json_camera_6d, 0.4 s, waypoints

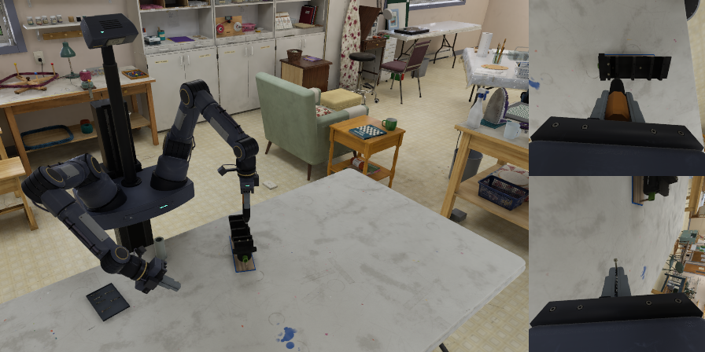R -294 368 1306, 73 50 46, 65 -73 -23, 2. L -66 99 1458, -1 87 50, -11 -50 86, 28. Base. Camera 1081, 1 -87 -50
{"right": {"position": [-0.294, 0.368, 1.306], "rotation": [-0.221, -0.470, 0.855, 0.646, -0.727, -0.232], "gripper": 0.002}, "left": {"position": [-0.066, 0.099, 1.458], "rotation": [-0.994, 0.042, -0.099, -0.106, -0.498, 0.861], "gripper": 0.028}, "base": [0.000, 0.000, 0.000]}

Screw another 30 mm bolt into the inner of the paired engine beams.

{"right": {"position": [-0.251, 0.344, 1.327], "rotation": [0.044, -0.801, 0.597, 0.520, -0.492, -0.699], "gripper": 0.000}, "left": {"position": [-0.066, 0.102, 1.460], "rotation": [-0.994, 0.043, -0.100, -0.108, -0.495, 0.862], "gripper": 0.000}, "base": [0.000, 0.000, 0.000]}
